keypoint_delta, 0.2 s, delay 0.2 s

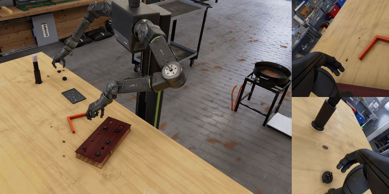R -554 987 1738, -1 100 0, -97 -1 -24, 42, tips 12 12 104, 20 66 105, 5 67 105, -8 34 56, -18 33 50. L -187 885 1068, 0 100 0, 96 0 27, 42, tips 12 -12 104, 20 -67 106, 5 -67 105, -8 -34 55, -17 -33 50. Base. Camera 1787, 4 57 82, 100 -8 0

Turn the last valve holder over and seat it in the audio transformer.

R496522491504499501495499499t500500500i500500500m500500500r500500500l500500500 L500500500495500499504500501t501500500m500500501r500500500l500500500 B500500500
